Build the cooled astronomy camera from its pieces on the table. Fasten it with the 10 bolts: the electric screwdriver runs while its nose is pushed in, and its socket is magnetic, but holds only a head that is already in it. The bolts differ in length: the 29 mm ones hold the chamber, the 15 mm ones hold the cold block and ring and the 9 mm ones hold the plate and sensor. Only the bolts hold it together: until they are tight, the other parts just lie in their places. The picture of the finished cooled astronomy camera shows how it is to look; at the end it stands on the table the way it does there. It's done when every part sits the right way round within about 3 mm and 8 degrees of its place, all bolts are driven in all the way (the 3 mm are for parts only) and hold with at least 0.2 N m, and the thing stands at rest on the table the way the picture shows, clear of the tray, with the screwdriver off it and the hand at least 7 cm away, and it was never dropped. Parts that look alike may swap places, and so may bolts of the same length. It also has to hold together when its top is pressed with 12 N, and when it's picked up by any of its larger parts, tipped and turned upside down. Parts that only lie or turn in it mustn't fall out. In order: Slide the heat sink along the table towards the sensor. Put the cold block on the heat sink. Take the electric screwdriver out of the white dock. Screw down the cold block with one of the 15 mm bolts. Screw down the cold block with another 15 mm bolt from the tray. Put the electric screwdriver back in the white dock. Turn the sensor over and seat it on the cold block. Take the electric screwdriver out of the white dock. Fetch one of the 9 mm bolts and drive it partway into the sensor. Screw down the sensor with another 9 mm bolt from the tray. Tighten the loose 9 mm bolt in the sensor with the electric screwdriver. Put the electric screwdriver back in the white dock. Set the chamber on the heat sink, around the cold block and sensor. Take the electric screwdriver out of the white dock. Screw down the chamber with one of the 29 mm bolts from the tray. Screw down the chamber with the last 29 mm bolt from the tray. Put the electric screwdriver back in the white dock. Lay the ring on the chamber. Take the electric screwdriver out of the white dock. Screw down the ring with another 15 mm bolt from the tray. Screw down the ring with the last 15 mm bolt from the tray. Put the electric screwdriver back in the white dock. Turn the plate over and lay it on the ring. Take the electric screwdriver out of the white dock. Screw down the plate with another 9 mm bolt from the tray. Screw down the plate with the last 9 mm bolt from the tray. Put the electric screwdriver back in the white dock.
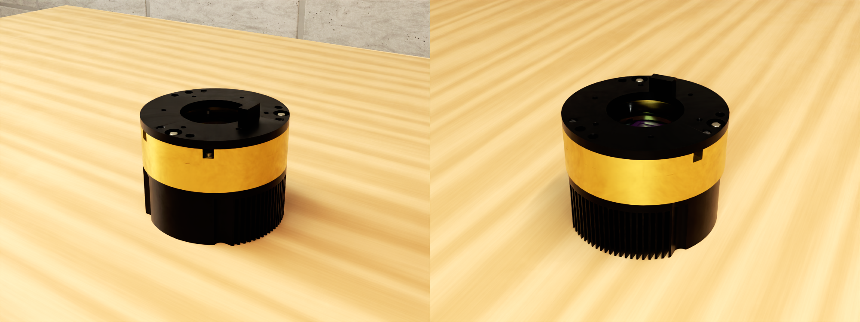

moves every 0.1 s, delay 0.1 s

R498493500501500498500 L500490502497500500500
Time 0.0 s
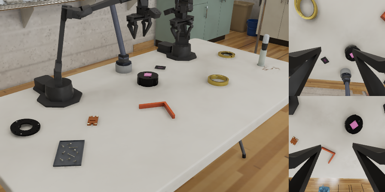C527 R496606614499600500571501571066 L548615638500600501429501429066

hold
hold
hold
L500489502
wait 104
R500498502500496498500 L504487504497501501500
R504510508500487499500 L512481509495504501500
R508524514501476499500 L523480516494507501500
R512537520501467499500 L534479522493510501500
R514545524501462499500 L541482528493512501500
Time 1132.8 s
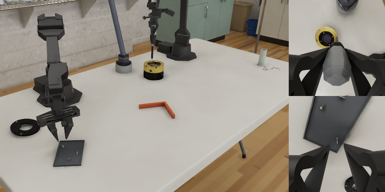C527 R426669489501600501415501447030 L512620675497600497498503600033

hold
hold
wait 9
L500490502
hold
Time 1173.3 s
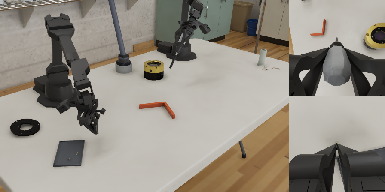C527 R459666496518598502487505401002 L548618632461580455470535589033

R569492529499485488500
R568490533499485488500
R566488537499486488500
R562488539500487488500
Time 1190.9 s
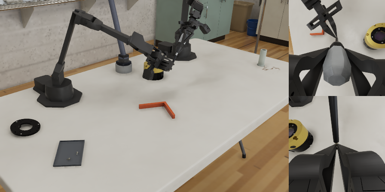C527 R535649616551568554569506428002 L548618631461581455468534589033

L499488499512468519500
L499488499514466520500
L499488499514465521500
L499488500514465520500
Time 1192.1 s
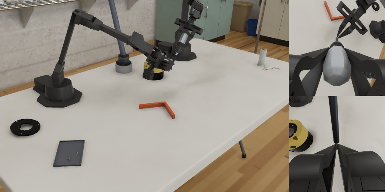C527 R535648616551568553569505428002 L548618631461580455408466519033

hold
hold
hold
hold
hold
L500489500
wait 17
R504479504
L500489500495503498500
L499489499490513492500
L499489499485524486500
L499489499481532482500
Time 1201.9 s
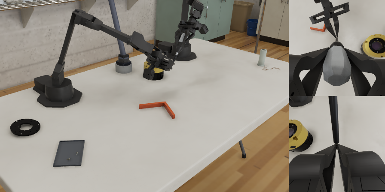C527 R535648616551568553569505428002 L548618631461580455446520582033

L498490501514465520500
L498490501514465520500
L498490501515465520500
L499490501515465520500
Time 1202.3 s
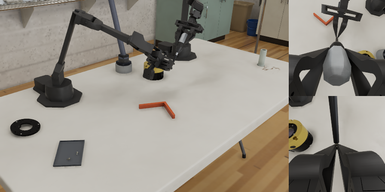C527 R535648616551568553569505428002 L548618631461580455417490554033

L499490501514466520500
L499490501511473516500
L499490501506483510500
hold
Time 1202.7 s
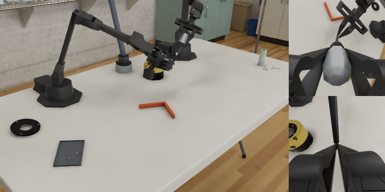C527 R535648616551568553569505428002 L548618631461580455408464516033

hold
hold
hold
hold
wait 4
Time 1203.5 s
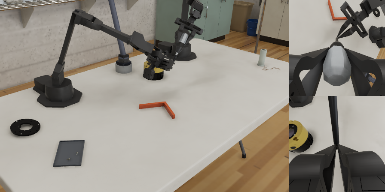C527 R535648616551568553569505428002 L548618631461580455409461508033

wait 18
R503479504
R503478504
L499490501495504498500
L499490500493508496500
R503479503 L499490500493509495500
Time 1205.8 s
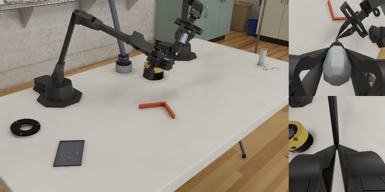C527 R535648616551568553569506428002 L548618631461580455408462511033

R502480503501500495514
hold
R501482502
R500483501500500496500
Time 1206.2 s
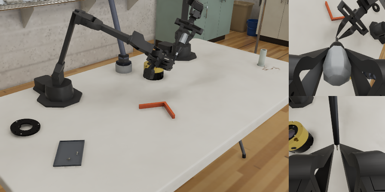C527 R535647617551567554569506428015 L548618631461580455408465517033

hold
hold
hold
hold
hold
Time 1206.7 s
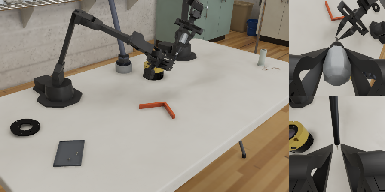C527 R535647617551567554569505428016 L548618631461580455408465517033

hold
hold
hold
hold
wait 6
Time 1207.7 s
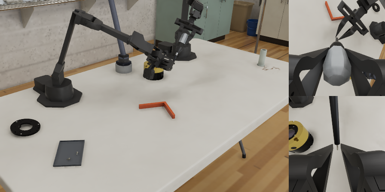C527 R535647617551567554569505428016 L548618631461580455408465517033

hold
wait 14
R501482500
R497477497 L499489499
R492471491500500496540 L499487497
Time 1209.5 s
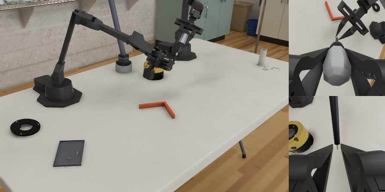C527 R535648617551567554569505428016 L548618631461580455408465517033

R487466481499500495540 L497487498497502500500
R484463471497500494540 L494487499497504498500
R485466460494500493538 L486488501498510495500
R486472451492500493500 L476488502499518490500
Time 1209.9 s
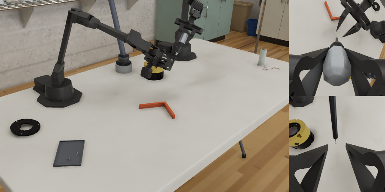C527 R532644611551568553569504428042 L548618631461581456408467519033

R486478443489500493500 L465488506500527485500
R484483436487500493500 L458487510501534481500
R481486431486500493500 L452485517503541477500
R478487429485500494500 L449484523504546474500
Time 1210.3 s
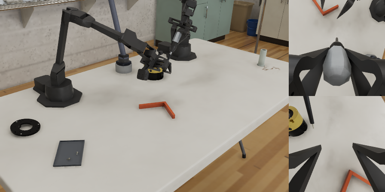C527 R527643594553571545570493429066 L538617633465588469413481545033

R474488428485500495500 L451483528505547472500
R470489430484500496500 L455482530505544473500
R466489432484500496500 L463484529504537476500
R462489434484500497500 L470487527503530480500
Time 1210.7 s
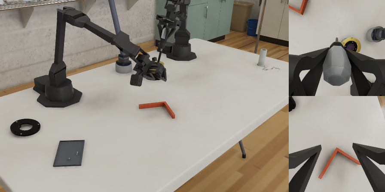C527 R520645572554577534570481432066 L524615642483598490442498581033

R461489437485500498500 L479487522501521486500
R461489440486499499500 L487486517498513493500
R460490442486499499500 L494487511496507497500
R457490443486499500500 L499489507
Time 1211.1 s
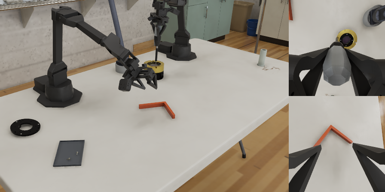C527 R509646553553581523571471436066 L517614648496600497462502592033

R451490444486499501500
R445491446486499502500 L502483505495501502500
R441492449486498503500
R440493452486498504500
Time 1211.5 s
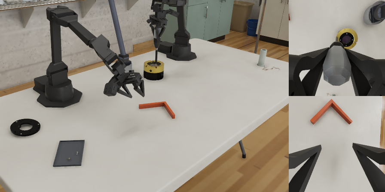C527 R494648535550586513574466442066 L517617648498600498463501593033

R438493457487498505500
R437492461487498505500
R434493466488498506500
R431495470488498507500
